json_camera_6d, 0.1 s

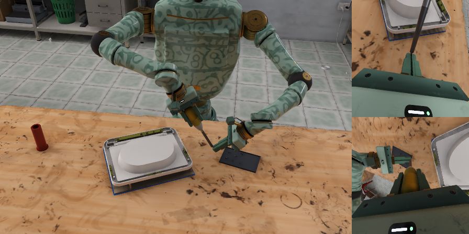R 71 12 1204, 49 73 47, -86 48 16, 33. L 157 120 1274, -71 51 48, 12 -59 80, 2. Base. Camera 937, 0 -80 -60
{"right": {"position": [0.071, 0.012, 1.204], "rotation": [0.106, 0.487, -0.867, -0.863, 0.478, 0.162], "gripper": 0.033}, "left": {"position": [0.157, 0.120, 1.274], "rotation": [-0.689, -0.630, -0.359, 0.123, -0.590, 0.798], "gripper": 0.002}, "base": [0.000, 0.000, 0.000]}

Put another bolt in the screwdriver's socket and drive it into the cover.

{"right": {"position": [0.069, 0.010, 1.203], "rotation": [0.105, 0.484, -0.869, -0.864, 0.477, 0.161], "gripper": 0.000}, "left": {"position": [0.156, 0.118, 1.273], "rotation": [-0.682, -0.635, -0.362, 0.125, -0.589, 0.799], "gripper": 0.000}, "base": [0.000, 0.000, 0.000]}
